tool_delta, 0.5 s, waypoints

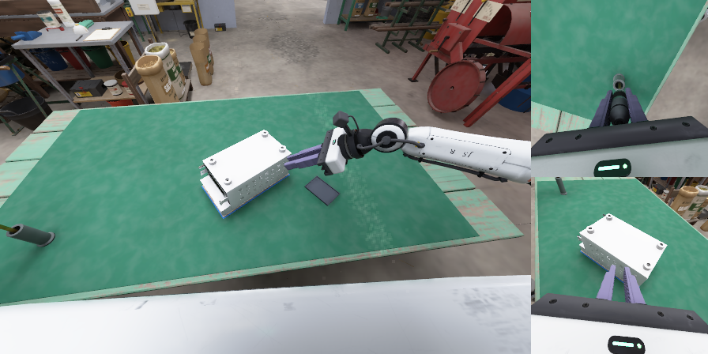R 79 421 360, -69 67 28, 37 0 93, 20. L -725 417 176, 0 100 0, 61 -1 -80, 30. Base. Camera 599, 0 81 58, 100 0 0

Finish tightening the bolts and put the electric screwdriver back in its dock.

R500500500 L500498555500500500470 B500500500
